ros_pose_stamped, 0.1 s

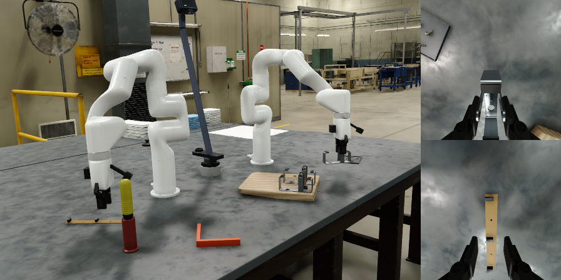R 152 -665 85, 0 0 -100, 67 -74 0, 42. L 461 441 112, 1 1 -100, 78 -63 0, 36. Camera 1361 -1285 538, -71 68 -19, 69 72 -4
right_pose: {position: {x: 0.1523, y: -0.6646, z: 0.0852}, orientation: {x: -0.934, y: -0.358, z: -0.003, w: 0.001}}
right_gripper: {position: 0.0420}
left_pose: {position: {x: 0.4610, y: 0.4407, z: 0.1123}, orientation: {x: -0.903, y: -0.430, z: -0.004, w: 0.001}}
left_gripper: {position: 0.0355}

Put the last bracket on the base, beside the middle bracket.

right_pose: {position: {x: 0.1525, y: -0.6646, z: 0.0853}, orientation: {x: -0.934, y: -0.358, z: -0.002, w: 0.001}}
left_pose: {position: {x: 0.4606, y: 0.3934, z: 0.1193}, orientation: {x: -0.918, y: -0.395, z: 0.001, w: 0.001}}
left_gripper: {position: 0.0005}
